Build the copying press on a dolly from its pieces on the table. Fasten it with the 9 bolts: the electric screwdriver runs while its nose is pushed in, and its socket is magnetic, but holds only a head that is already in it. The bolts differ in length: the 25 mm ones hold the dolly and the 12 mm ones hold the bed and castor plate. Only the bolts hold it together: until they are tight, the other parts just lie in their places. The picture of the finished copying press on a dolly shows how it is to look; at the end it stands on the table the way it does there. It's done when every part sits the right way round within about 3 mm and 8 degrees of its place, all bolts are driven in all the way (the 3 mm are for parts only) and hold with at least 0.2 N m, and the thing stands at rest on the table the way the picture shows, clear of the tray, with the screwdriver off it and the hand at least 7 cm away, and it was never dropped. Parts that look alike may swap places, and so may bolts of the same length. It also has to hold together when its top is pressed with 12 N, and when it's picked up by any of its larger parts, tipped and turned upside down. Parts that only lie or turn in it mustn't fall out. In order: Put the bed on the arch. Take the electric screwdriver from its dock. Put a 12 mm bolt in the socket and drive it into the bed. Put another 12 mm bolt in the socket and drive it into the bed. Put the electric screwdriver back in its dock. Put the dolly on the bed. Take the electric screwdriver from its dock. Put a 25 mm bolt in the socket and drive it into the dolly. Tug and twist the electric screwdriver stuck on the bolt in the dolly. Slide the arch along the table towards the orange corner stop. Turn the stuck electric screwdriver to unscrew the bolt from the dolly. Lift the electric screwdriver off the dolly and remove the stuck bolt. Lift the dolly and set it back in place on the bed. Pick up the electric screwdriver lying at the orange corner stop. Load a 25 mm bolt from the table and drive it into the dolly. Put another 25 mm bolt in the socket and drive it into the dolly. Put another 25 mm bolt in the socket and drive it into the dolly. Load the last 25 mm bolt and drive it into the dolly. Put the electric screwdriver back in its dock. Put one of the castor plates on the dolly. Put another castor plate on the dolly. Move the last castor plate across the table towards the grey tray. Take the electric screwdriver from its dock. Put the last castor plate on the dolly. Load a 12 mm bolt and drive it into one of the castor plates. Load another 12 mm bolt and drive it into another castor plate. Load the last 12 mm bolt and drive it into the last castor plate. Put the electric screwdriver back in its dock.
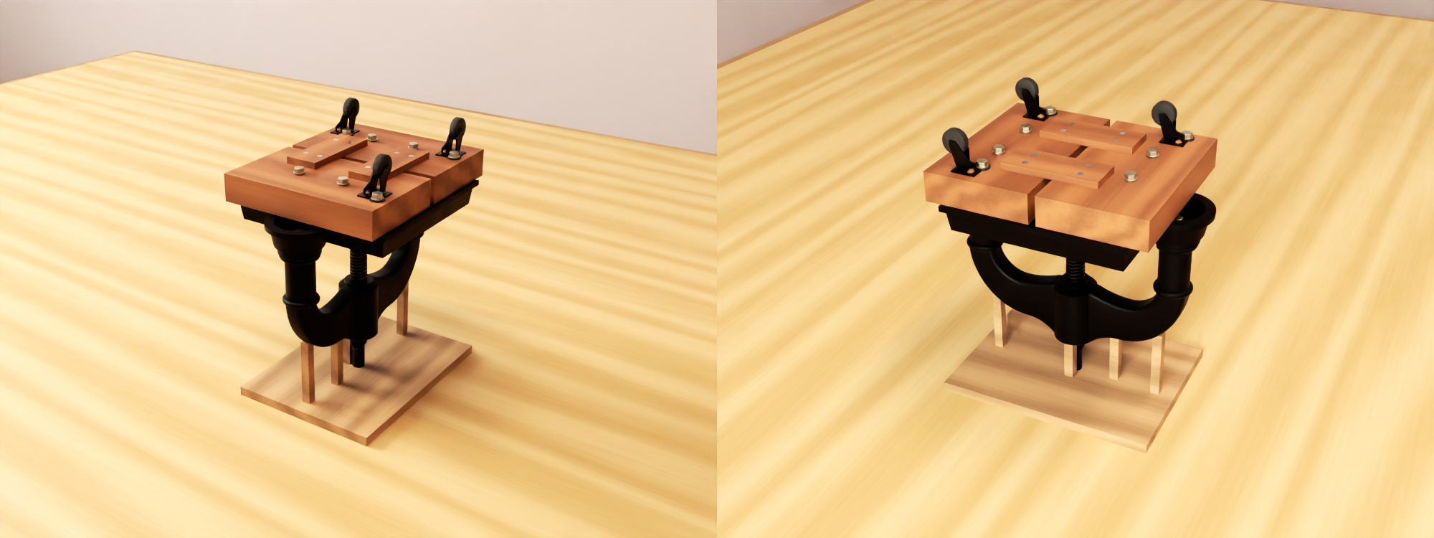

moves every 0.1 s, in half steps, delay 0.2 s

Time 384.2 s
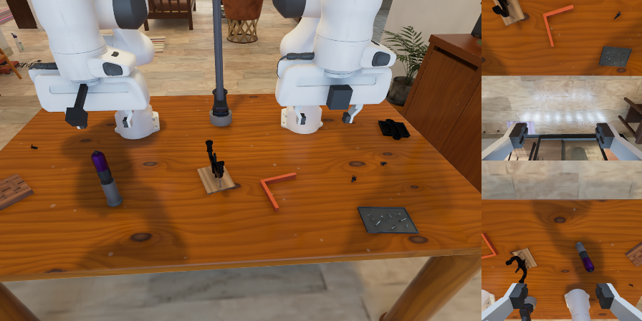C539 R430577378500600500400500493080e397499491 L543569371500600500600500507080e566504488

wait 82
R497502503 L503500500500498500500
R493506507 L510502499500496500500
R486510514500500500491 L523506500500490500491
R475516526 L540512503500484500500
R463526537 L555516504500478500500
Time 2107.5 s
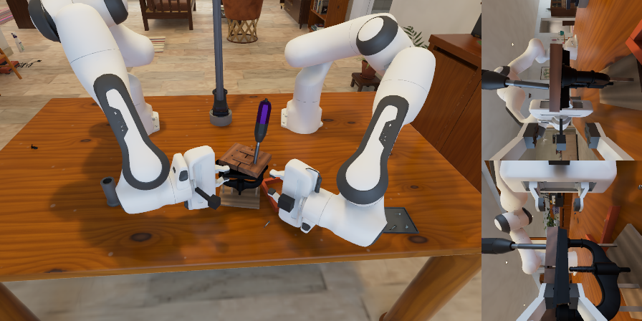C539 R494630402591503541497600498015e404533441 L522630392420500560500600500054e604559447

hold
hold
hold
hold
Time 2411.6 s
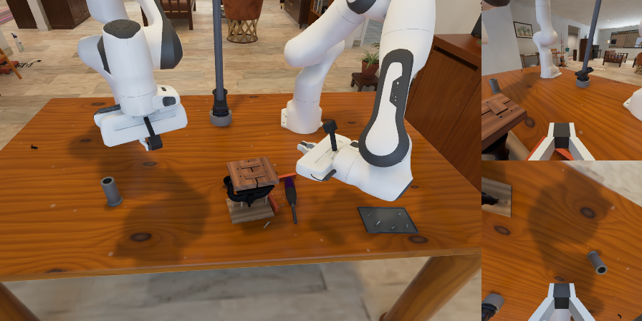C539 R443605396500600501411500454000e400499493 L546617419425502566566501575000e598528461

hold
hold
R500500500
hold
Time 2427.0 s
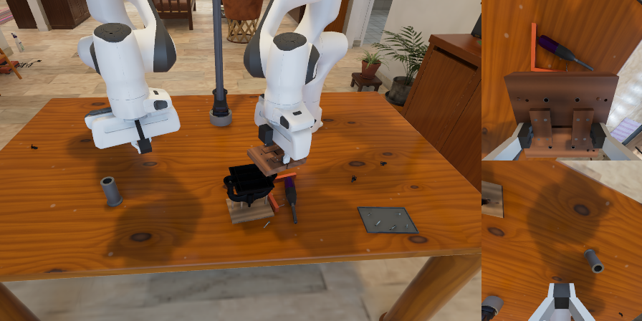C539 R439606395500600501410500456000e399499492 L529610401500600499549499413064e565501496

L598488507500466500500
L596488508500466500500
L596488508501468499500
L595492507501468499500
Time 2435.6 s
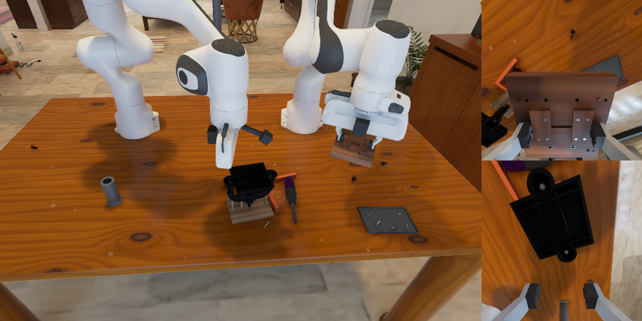C539 R498615397499600500497500400050e416513466 L579606405500600500590500456064e568498509

R541536501500476500500
R527534498499480499500
R517528503499486499500
R507522501499492499500
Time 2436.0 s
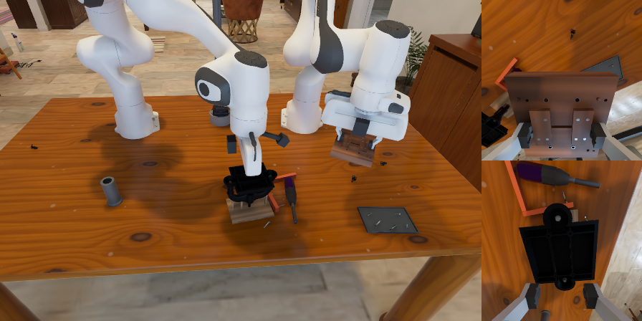C539 R507621397499600500515500401050e420518461 L579606405500600500590500456064e568498509

R503516500
R500508500
R500502500500500500500
hold
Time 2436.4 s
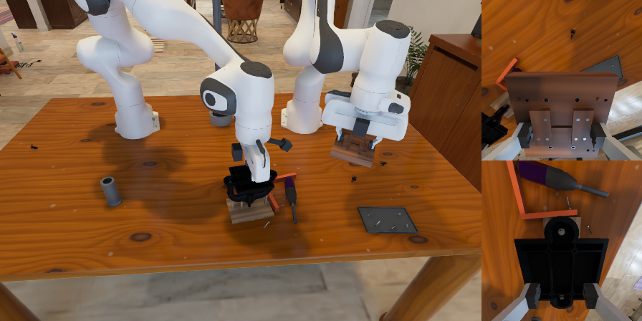C539 R509626398500600499523499403050e422521459 L579606405500600500590500456064e568498509

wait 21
R500502500
R500506500
R499514499
R499520499
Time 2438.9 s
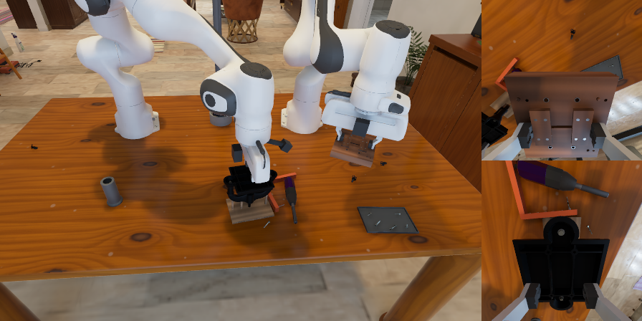C539 R509626398500600499523499403050e422521459 L579606405500600500590500456064e568498509

R499522499
R500518500
R500510500
R501506501
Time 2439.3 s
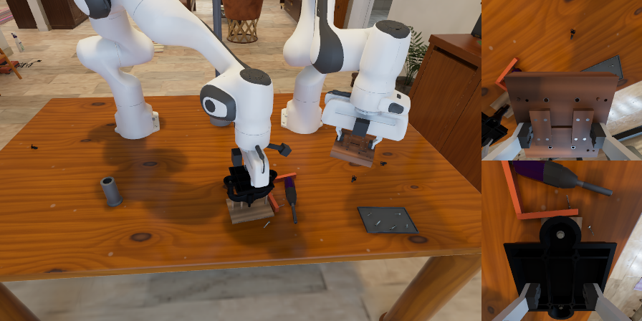C539 R509630397500600499523499403050e423522457 L579606405500600500590500456064e568498509

hold
hold
R500500500500500500491
hold
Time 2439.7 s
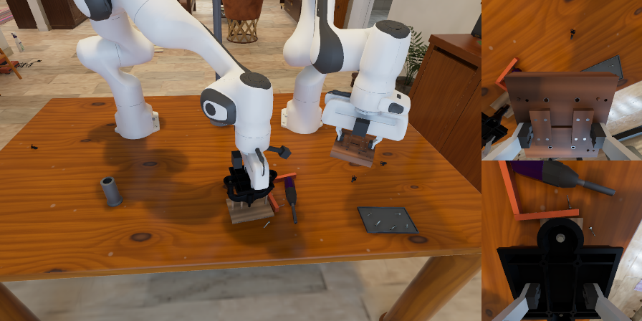C539 R509631398500600499523499403050e423523457 L579606405500600500590500456064e568498509

hold
R500500500501500499491
hold
R500500497500500500491
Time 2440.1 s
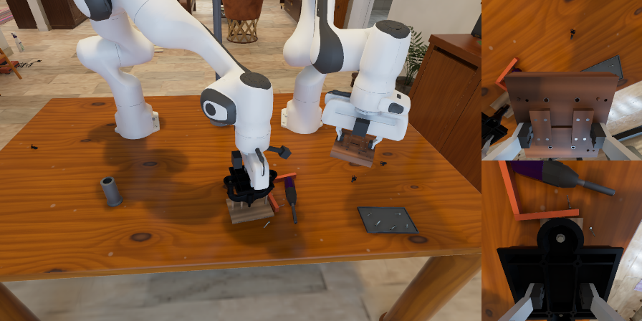C539 R509632398500600499523499403041e423523457 L579606405500600500590500456064e568498509

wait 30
R499498499
hold
R500496500
R500494500
R500490500
R496488501
R492488503
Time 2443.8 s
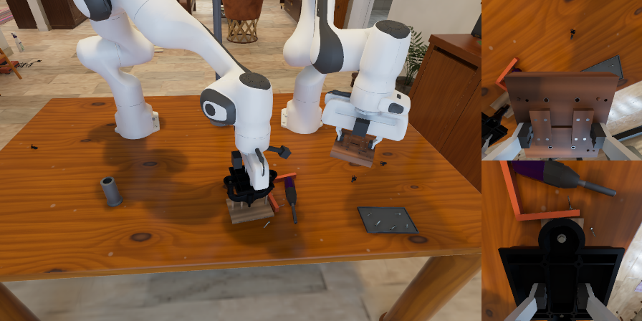C539 R509632398500600500523500403033e423523457 L579606405500600500590500456064e568498509

R489486503
R486486506
R483488506
R479490507
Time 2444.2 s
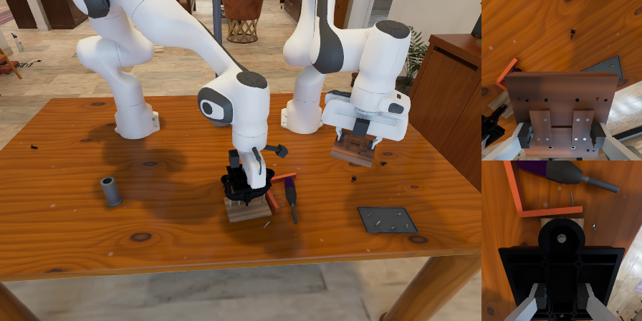C539 R507631399500600500523500403033e422522457 L579606405500600500590500456064e568498509

R479490507
R479490507
R477492509
R477492506
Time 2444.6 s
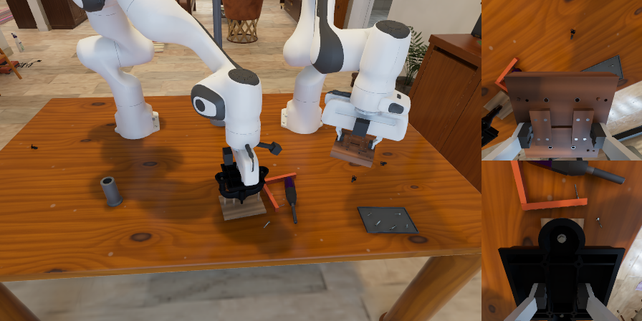C539 R503630400500600500523500403033e420519459 L579606405500600500590500456064e568498509

R479492507
R480494509
R480492509
R479492507
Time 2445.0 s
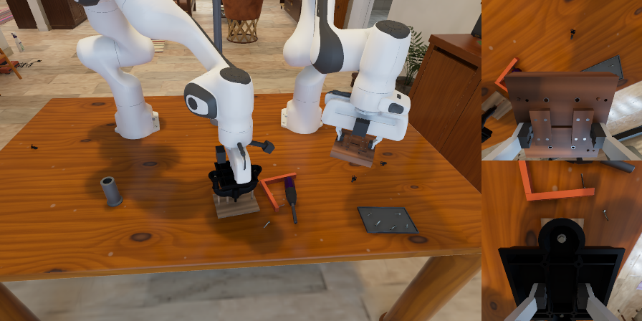C539 R498630402500600500523500403033e417517461 L579606405500600500590500456064e568498509

R479492507
R479492510
R479494510
R479492507
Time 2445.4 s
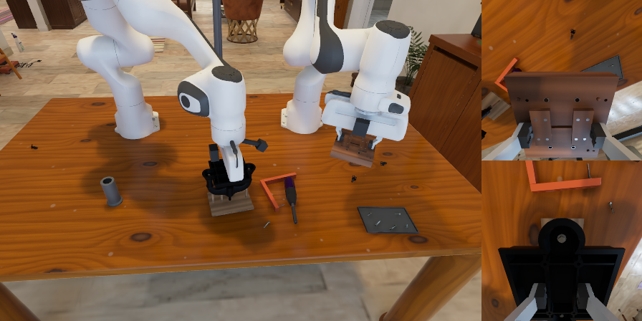C539 R493630404500600500523500403033e415514464 L579606405500600500590500456064e568498509

R477494506
R477494509
R477492509
R480492509
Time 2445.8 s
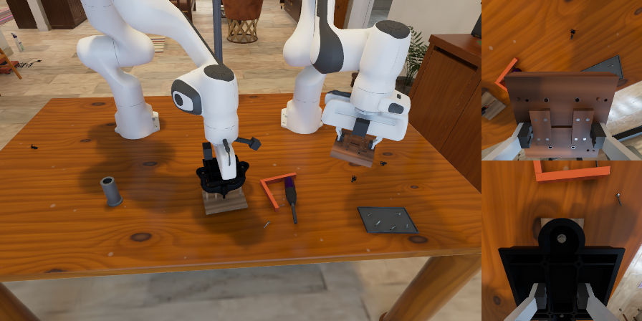C539 R488630406500600500523500403033e413511466 L579606405500600500590500456064e568498509

R482492507
R482494507
R480494509
R477494509
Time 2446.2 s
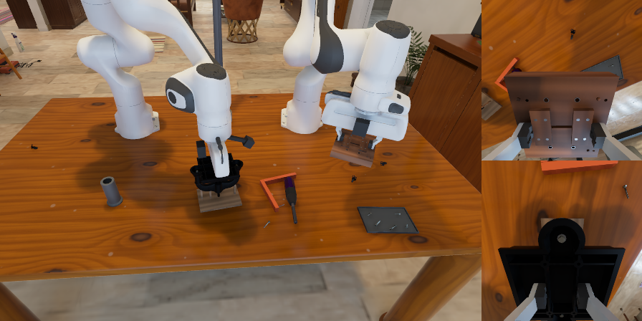C539 R484630408500600500523500403033e411510469 L579606405500600500590500456064e568498509

R477492509
R480492509
R484492507
R487494504
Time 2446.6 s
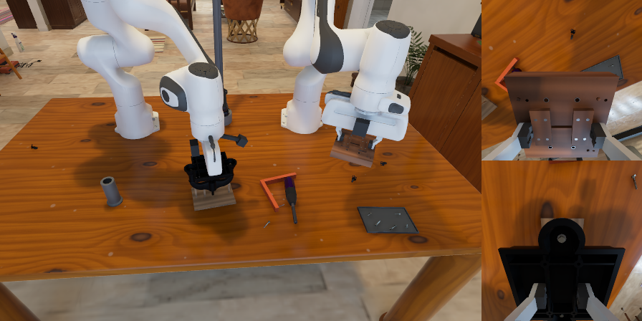C539 R479630410500600500523500403033e409508472 L579606405500600500590500456064e568498509

R489496503
R494496500
R499496499
R500498500
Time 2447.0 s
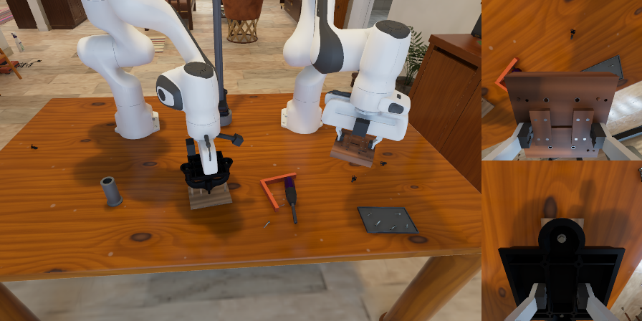C539 R477631411500600500523500403033e409507473 L579606405500600500590500456064e568498509

R500498500
R500498500
hold
R500496500
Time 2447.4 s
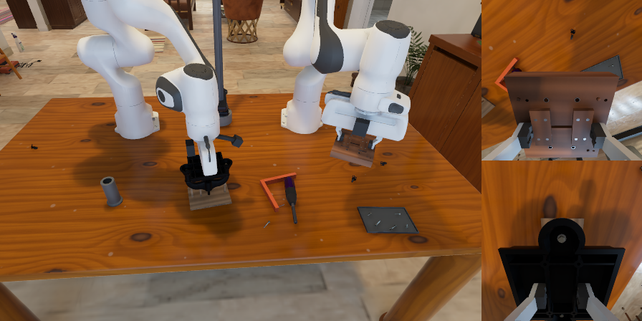C539 R477632410500600500523500403033e409508472 L579606405500600500590500456064e568498509

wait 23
R500500500500500500515
R500500500500500500512
hold
R500500500
hold
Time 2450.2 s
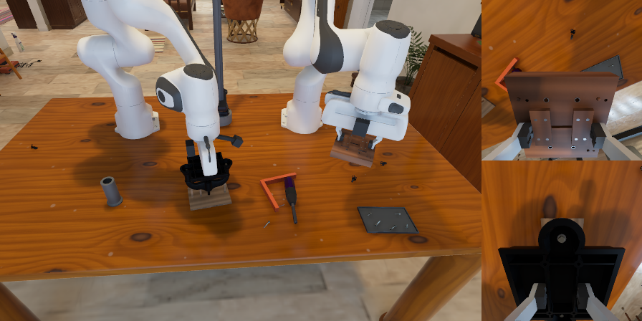C539 R477631410500600500523500403046e409507472 L579606405500600500590500456064e568498509

hold
R500498500
R500494500
R500486500500502500500
R496476499500504500500
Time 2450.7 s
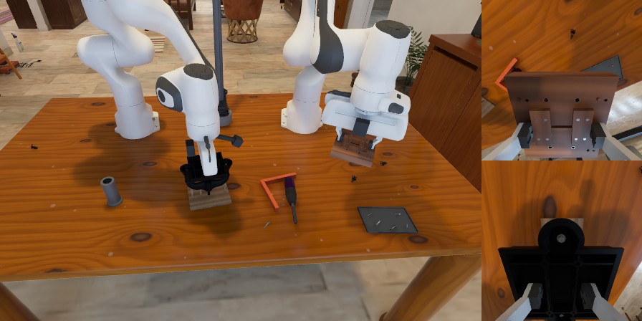C539 R477631410500600500523500403045e409507472 L579606405500600500590500456064e568498509

R487464499500506500500
R476454496500512500500
R462450490500518500500
R442452485500524500500
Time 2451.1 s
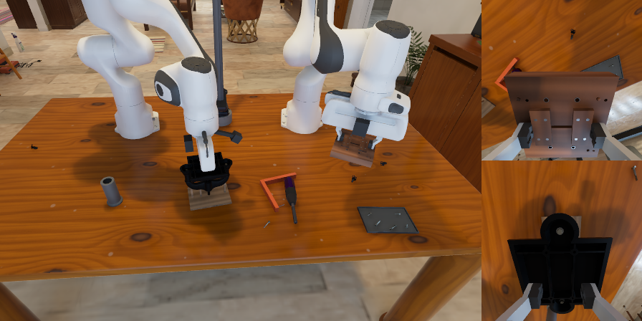C539 R476626410500600500520500402045e408505476 L579606405500600500590500456064e568498509

R426458478501528501500
R415464475501530501500
R409472475501532501500
R409476475500532500500
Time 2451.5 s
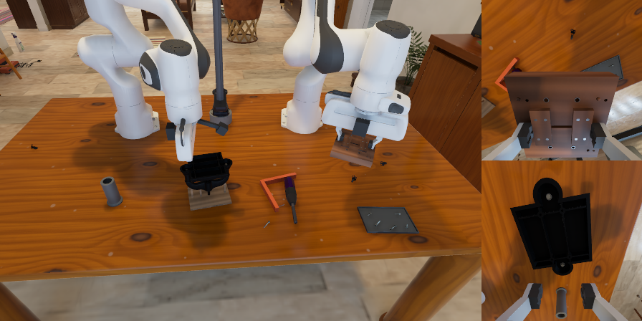C539 R464616407500600500504500400045e404501487 L579606405500600500590500456064e568498509

R409480478500532500500
R408482476501530501500
R407484478500530503500
R408484479500532503500
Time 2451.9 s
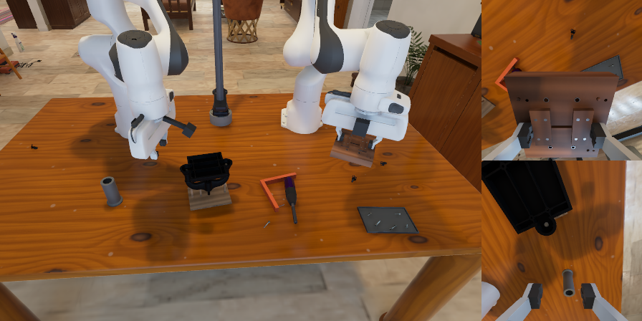C539 R445611402501600500480500402045e401499494 L579606405500600500590500456064e568498509

R409482481500532500500
R411486482500530500500
R419490482500526500500
R433494485501522501500
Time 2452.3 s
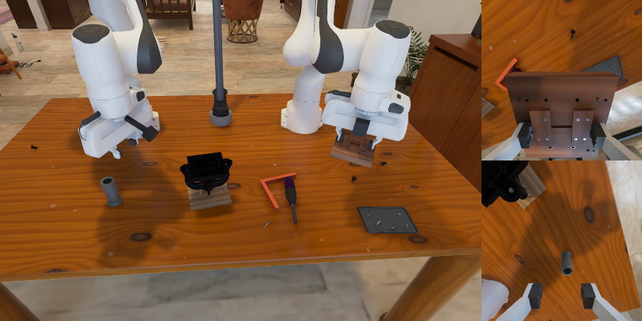C539 R425607397500600500457500410045e398498498 L579606405500600500590500456064e568498509

R452496486500518503500
R470498490500512503500
R484500493
hold
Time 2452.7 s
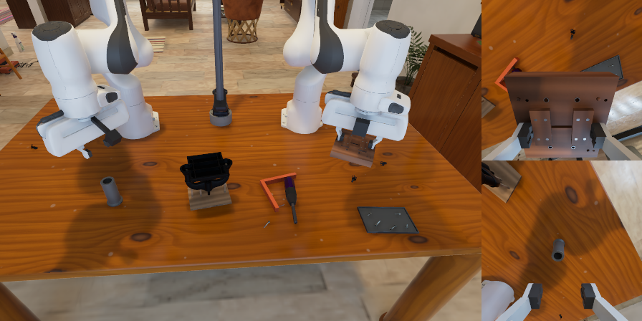C539 R409605394500600500441500419045e396498498 L579606405500600500590500456064e568498509

R499500499500500500500
hold
hold
hold
hold
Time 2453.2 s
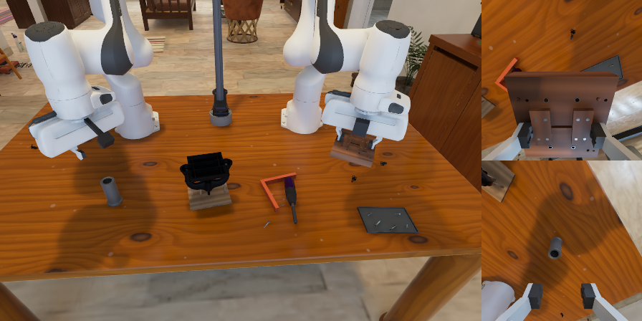C539 R408605393499600501440500420045e396498497 L579606405500600500590500456064e568498509

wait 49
L490500501500502500500
L479500502500506500500
L460500503500510497500e483500506
L445498505500514500500
L424500506500518500500
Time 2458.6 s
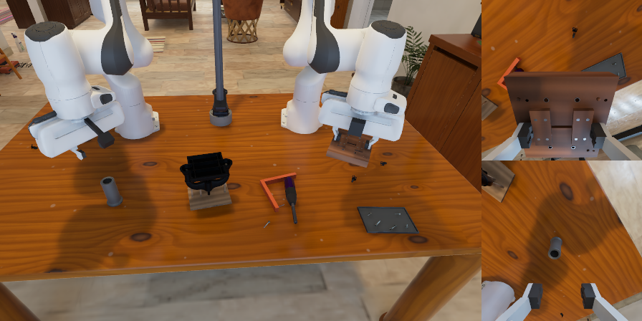C539 R408605393499600501440500420045e396498497 L576606405500600500589500454064e567498509

L410502506500522500500
L398500506500524500500
L397498508500524500500
L395502506500526500500
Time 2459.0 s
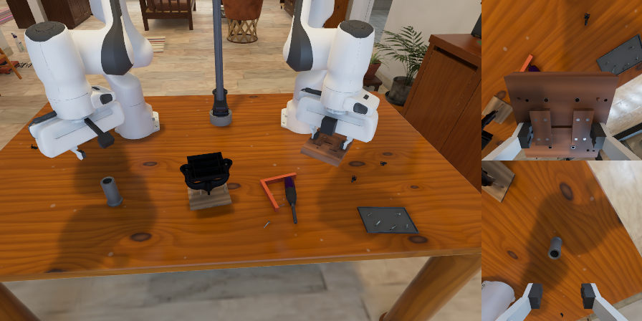C539 R408605393499600501440500420045e396498497 L559606406501600500581499441064e564498511

L394508505500526500500
L393508503501526501500
L394506505500526503500
L398506506499526501500
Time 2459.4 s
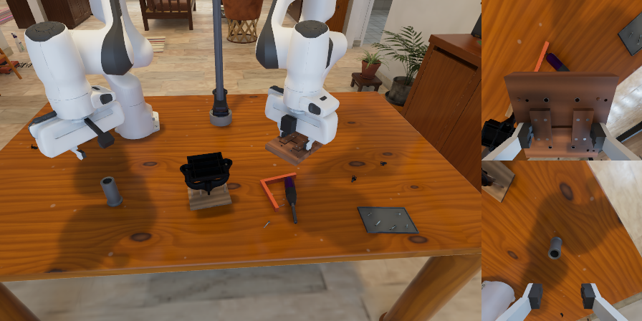C539 R408605393499600501440500420045e396498497 L536607407501600500569499427064e562499509

L398508506500524500500
L398512506500524500500
L397514505501526501500
L395514506500526503500
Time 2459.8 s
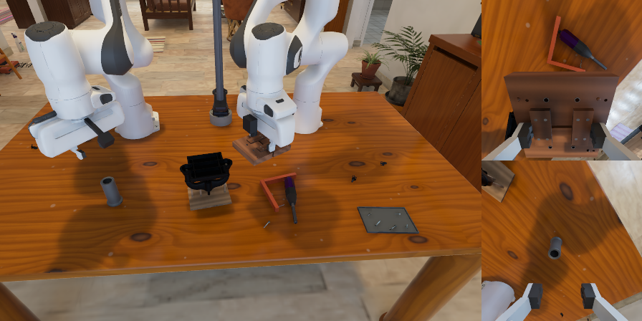C539 R408605393499600501440500420045e396498497 L514609409502600500554499416064e562500502

L398518506499524501500
L407526506499524501500
L417534505500522500500e495532431
L434538502501518501500
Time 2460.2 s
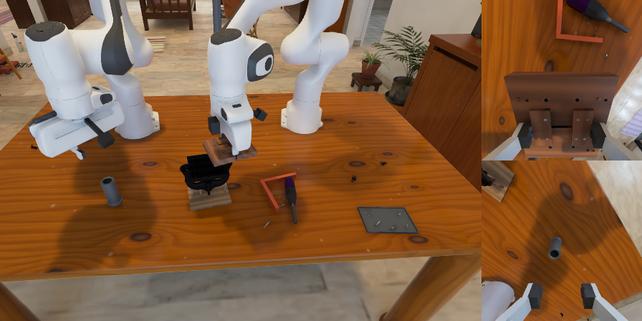C539 R408605393499600501440500420045e396498497 L489613410502600500534499406064e561505486

L451538502500514503500
L469532500499510501500
L484526499
L496516499500502500500
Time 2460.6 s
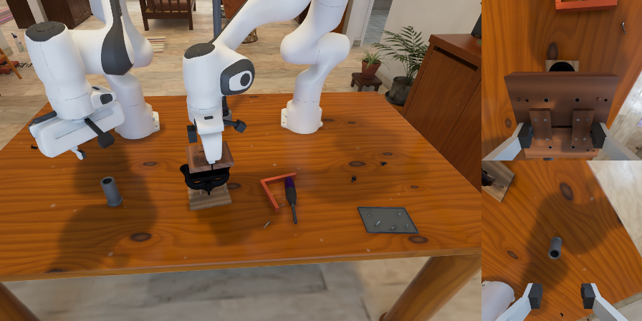C539 R408605393499600501440500420045e396498497 L478621411501600500524500403064e559511476

L500508500
L499502499
hold
hold
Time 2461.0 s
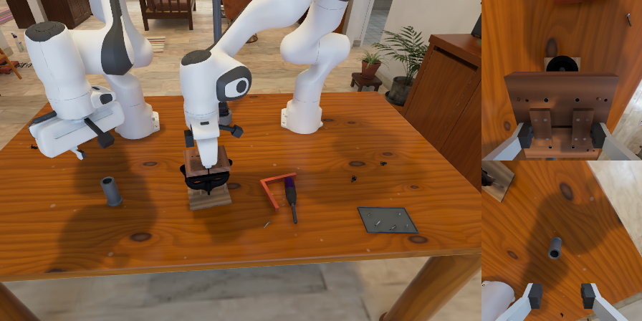C539 R408605393499600501440500420045e396498497 L477624411501600500523499403064e558513473

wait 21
L500502500
L500504500
L500504500
L500504500499500501500
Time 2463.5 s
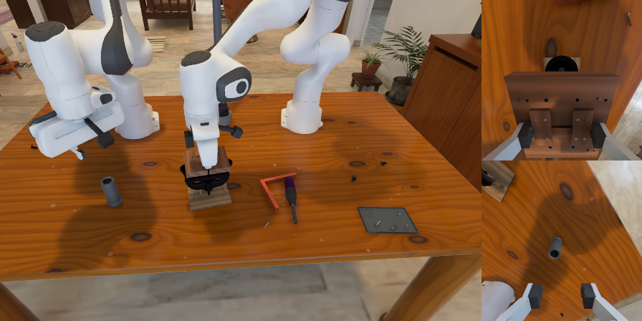C539 R408605393499600501440500420045e396498497 L477624411501600500523499403064e558513473

L500506500
hold
L500502500
L500502500
